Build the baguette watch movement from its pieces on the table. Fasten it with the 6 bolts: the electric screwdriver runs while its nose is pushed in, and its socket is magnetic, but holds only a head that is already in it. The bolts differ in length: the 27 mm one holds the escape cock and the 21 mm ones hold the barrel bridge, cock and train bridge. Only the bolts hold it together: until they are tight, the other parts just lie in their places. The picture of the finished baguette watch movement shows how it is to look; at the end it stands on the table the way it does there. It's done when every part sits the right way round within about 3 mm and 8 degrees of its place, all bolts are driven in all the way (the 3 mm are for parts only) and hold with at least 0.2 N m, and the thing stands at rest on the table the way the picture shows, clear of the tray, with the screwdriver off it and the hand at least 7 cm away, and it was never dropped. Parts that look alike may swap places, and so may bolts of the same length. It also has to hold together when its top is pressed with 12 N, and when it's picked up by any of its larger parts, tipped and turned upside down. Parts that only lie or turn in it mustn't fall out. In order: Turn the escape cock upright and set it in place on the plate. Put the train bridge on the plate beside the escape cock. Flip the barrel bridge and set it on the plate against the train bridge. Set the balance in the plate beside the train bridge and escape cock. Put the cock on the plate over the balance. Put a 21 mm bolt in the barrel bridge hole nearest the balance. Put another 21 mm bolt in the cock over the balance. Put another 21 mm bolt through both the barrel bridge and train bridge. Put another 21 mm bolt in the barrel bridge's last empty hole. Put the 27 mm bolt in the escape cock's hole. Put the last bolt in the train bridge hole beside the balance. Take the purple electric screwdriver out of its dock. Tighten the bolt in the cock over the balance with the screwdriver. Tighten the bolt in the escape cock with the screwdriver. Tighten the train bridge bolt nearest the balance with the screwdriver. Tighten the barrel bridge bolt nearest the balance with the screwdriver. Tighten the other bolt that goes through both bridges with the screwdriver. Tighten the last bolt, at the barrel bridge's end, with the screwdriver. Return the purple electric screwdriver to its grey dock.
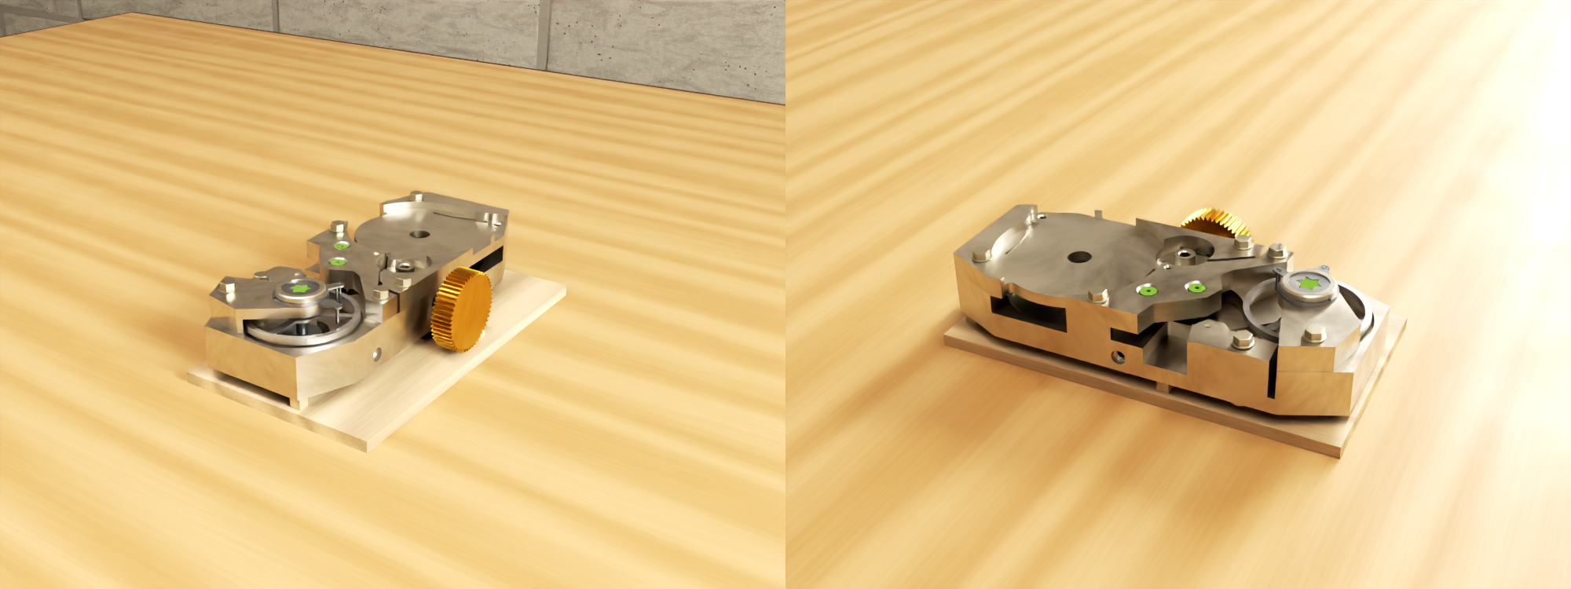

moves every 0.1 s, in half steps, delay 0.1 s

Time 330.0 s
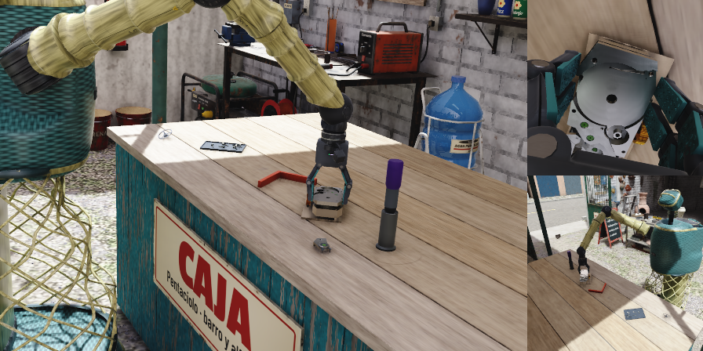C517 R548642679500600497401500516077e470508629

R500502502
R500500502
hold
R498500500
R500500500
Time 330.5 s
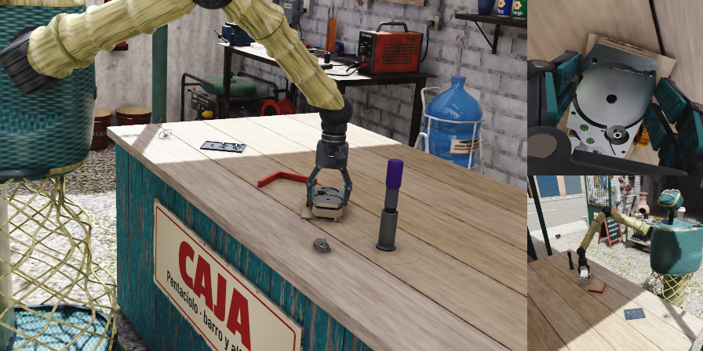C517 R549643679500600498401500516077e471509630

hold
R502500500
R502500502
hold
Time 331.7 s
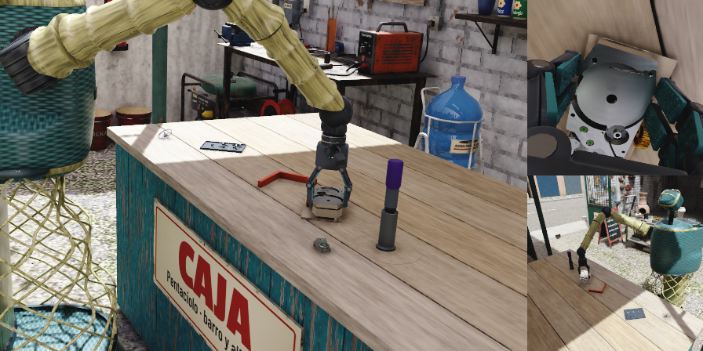C517 R549644679500600498401500516077e471510629

hold
R500498504502500498500
hold
R498498500502500500500
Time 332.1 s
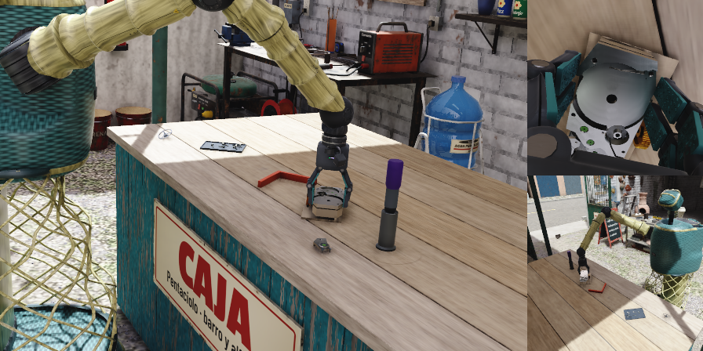C517 R549644679500600499401500515077e471510629

hold
hold
R500498500
hold
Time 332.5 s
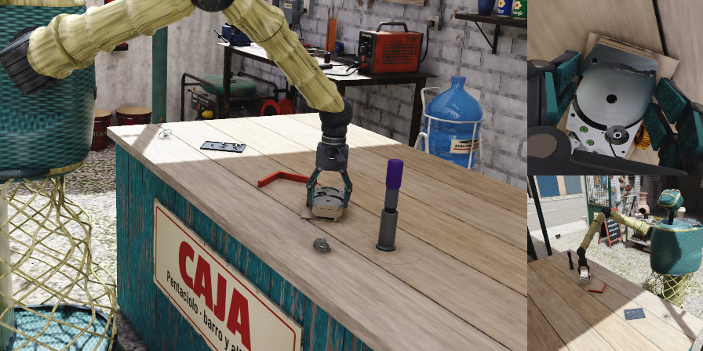C517 R549644679500600500401500515077e471510628

R500500500
hold
hold
hold
hold
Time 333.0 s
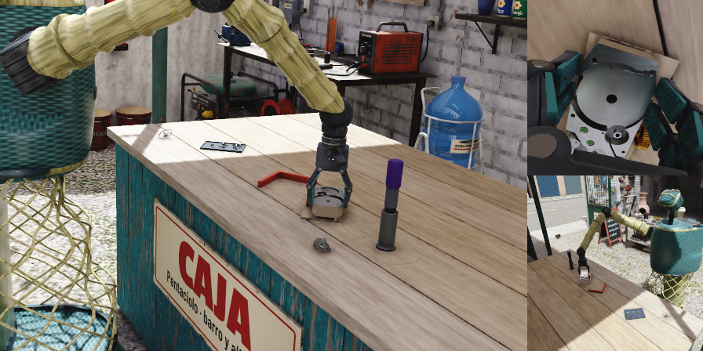C517 R549644679500600500401500515077e471511628

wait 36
R500500500500500500514
R500500500500500500509
hold
hold
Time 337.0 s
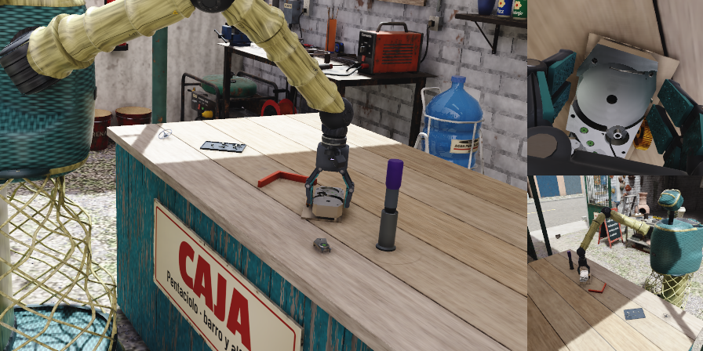C517 R549644679500600500401500515092e471511628

hold
hold
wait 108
R498494502
R498482502
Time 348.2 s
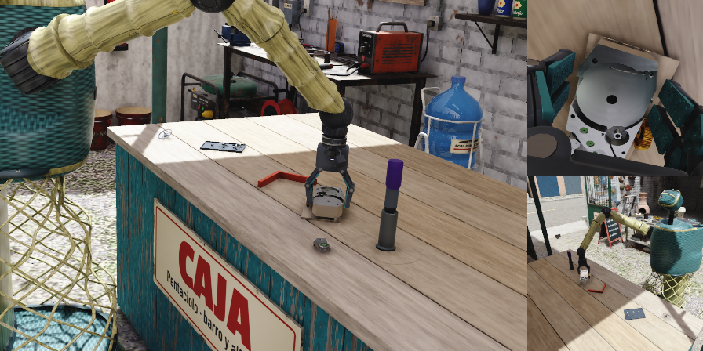C517 R549644679500600500401500515086e471511628

R498466500
R498452500
R500446500e482476488
R500452502
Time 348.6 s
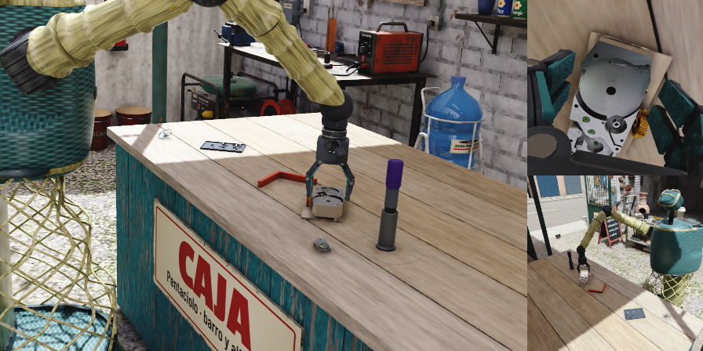C517 R549638679500600500401500515086e468507627

R500468500
R500484500
hold
hold
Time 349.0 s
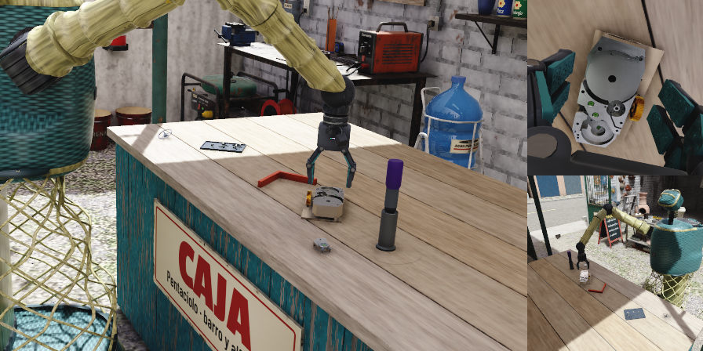C517 R549631679500600500401500515086e466504626

hold
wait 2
B500500502
R502500514 B500500512
R509500544500494500500 B500500528
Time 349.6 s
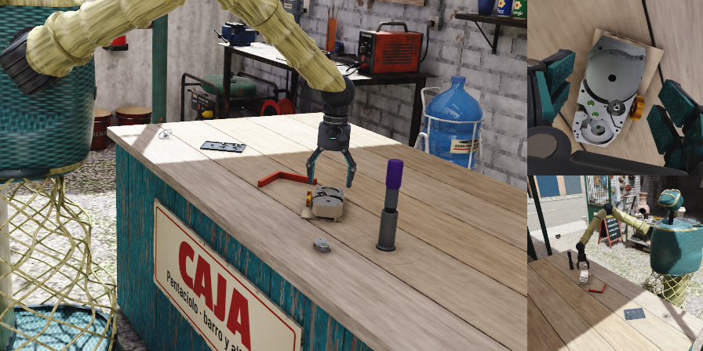C517 R549631680500600500401500515086e466504626

R514500582498490500500 B500500544
R514498602498488500500e527510566 B500500557
R506498596498488498500 B500500564
R499498574500490498500 B500500568
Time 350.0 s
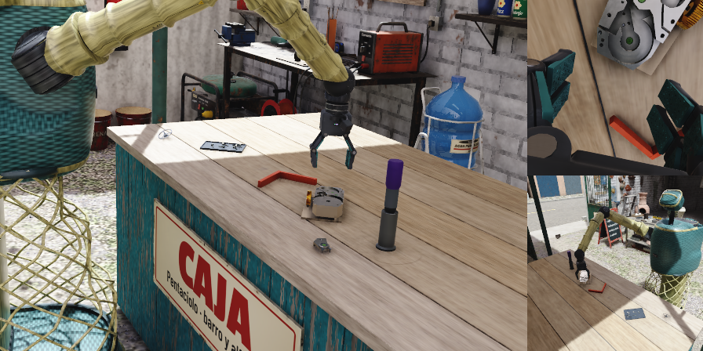C517 R554631727499600500400499493086e481505652

R497498542 B500500564
R498498506 B500500555
R503498464502504500500 B500500541
R513498430502508500500 B500500525
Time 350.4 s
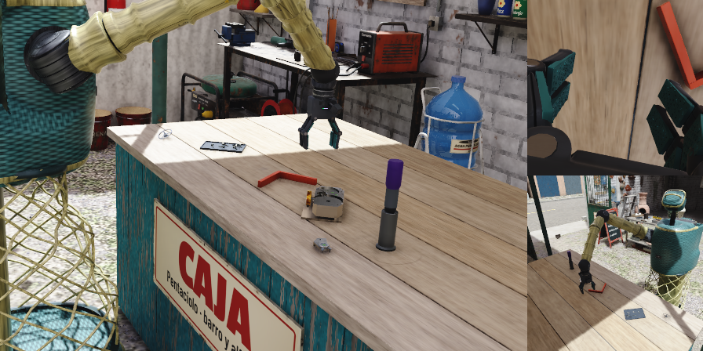C517 R549631772500600499404500473086e492506688

R518500406502512500500e497494426
R516500402500512500500
R511498422500510500500
R505498456500506500500
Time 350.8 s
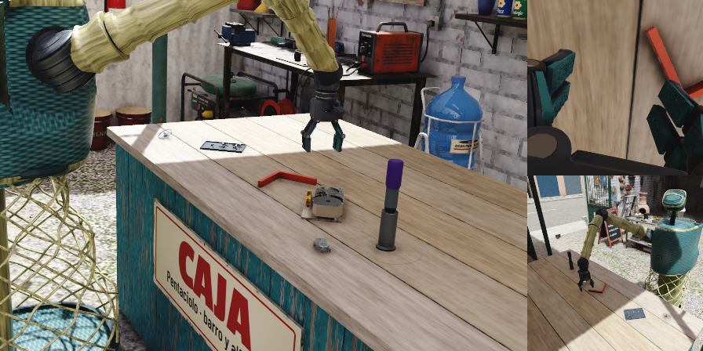C517 R551631759500600500402500478086e493504682

R504498480
R500500490498502500500
R500500496
hold
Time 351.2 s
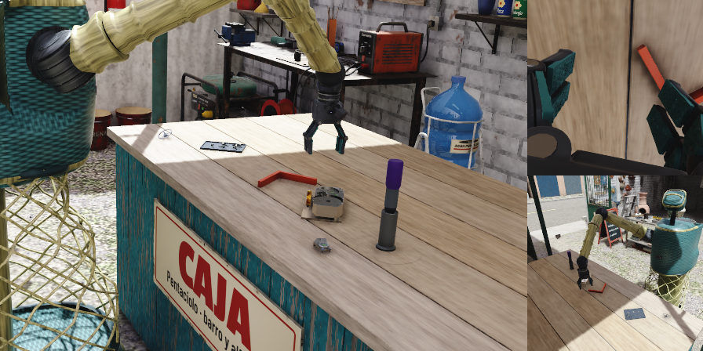C517 R552631754500600500402500481086e492503677

hold
hold
hold
R498500502500498500460
R486500510500494500500
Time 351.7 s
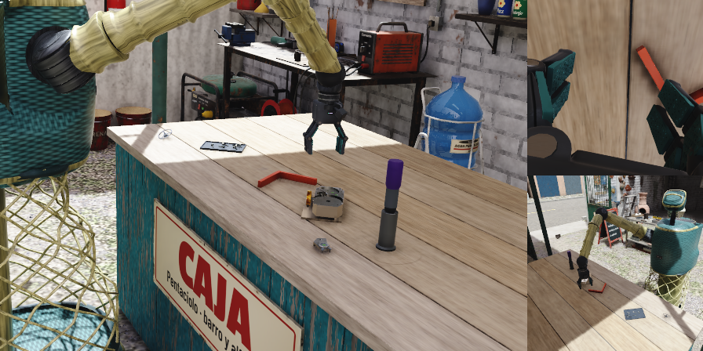C517 R552631754500600500402500481086e492503677

R470498521498486500500
R451496533498476498500
R435496543498470498500
R425496549496464498500e491482528
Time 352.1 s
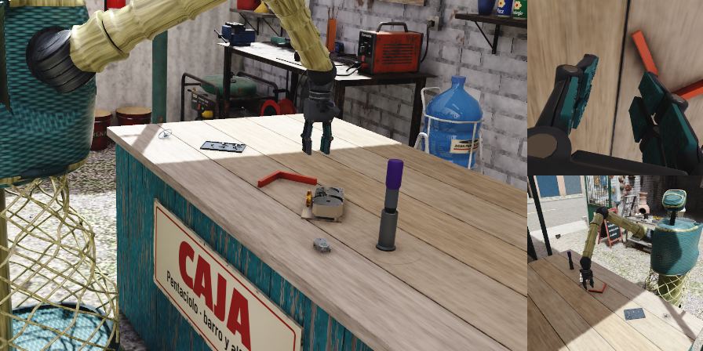C517 R544631760501600499405500468046e491501679

R421498553496462500500
R419500553496462500500
R417500554496462498500
R417498556496462496500e487480546
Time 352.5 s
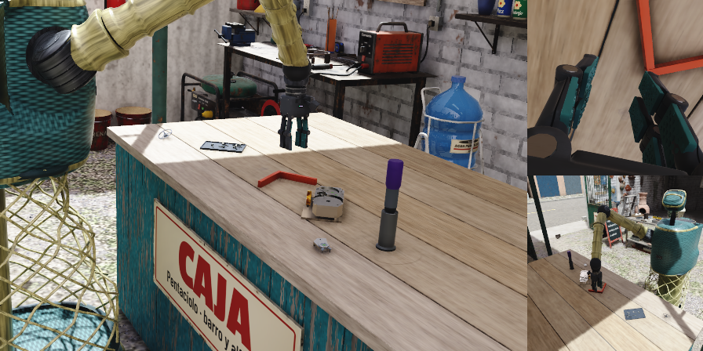C517 R528631771503600496418500443046e489497687

R417496558496462496500
R419498557496464496500
R417496560496464496500
R413496560496462496500e479482560
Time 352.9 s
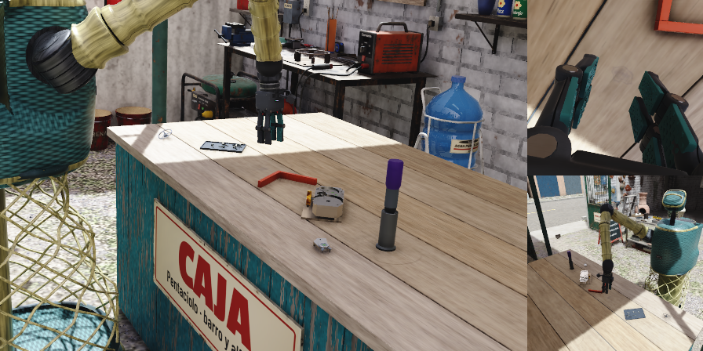C517 R510630783508600494437500423046e485492698

R411498560496462494500
R415500560496464492500e471482571
R415498562496464492500
R413498560496464490500
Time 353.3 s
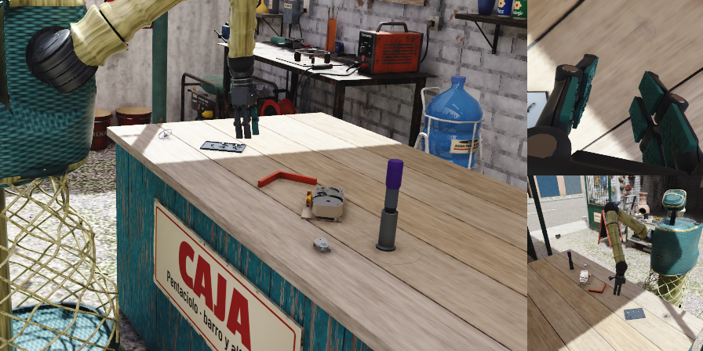C517 R491630796515599494461500408046e480488713

R413498560498466488500e453478579
R411496560498468488500
R413496562498468488500
R413498562498468486500e435482581
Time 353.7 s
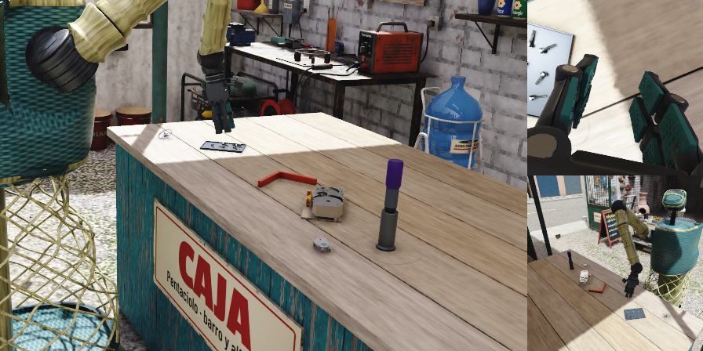C517 R472629808525597496485500401046e469483731

R413498560500470486500
R413498560502472484500
R413498558502472482500e412482584
R411498560502474480500e415492580
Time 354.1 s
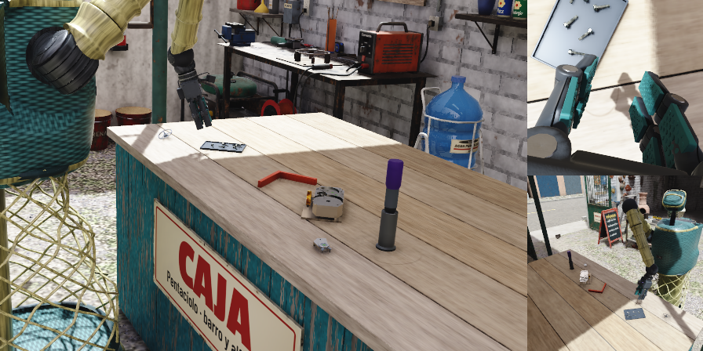C517 R454629821536593503507500400046e453479749

R413498560504476480500e453514563
R417498560506478478500e495540548
R417498560508478478500e521558546
R415502562508476478500e527572550
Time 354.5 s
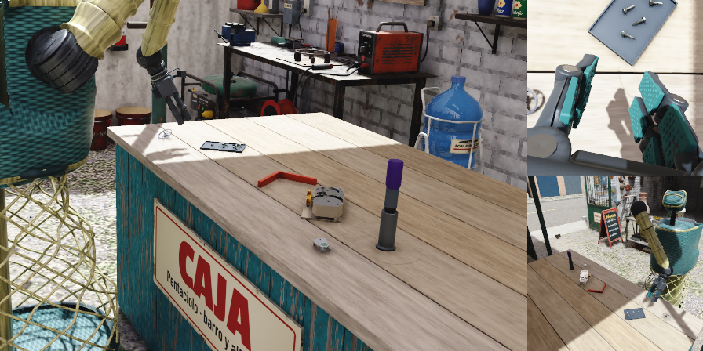C517 R435629834549586512525500403046e443482763

R415508562508476478500e525584556
R417524560510478480500e523604564
R423538555510480480500e525620568
R439556543508482484500e531638561
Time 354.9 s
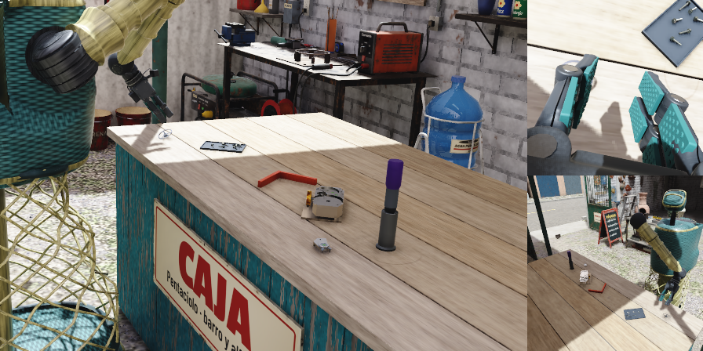C517 R417632847559577526541500409046e448499775

R455568531506488488500e539646545
R474562516504494494500e538626525
R490546506504496498500e532592509
R500524500502498498500e522550502
